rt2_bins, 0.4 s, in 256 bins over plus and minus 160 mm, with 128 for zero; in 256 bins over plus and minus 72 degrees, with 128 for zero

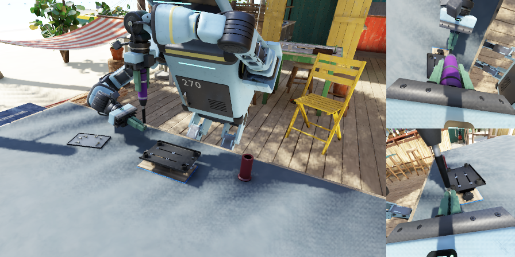R 431 -91 104, 0 96 -28, 100 0 0, 3. L 431 -80 271, 0 0 -100, -100 0 0, 33. Base. Camera 1107 476 566, -78 -40 -47, -47 88 4

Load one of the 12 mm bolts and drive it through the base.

0 128 128 128 128 128 128 254 128 128 121 128 128 128 254 128 128 128
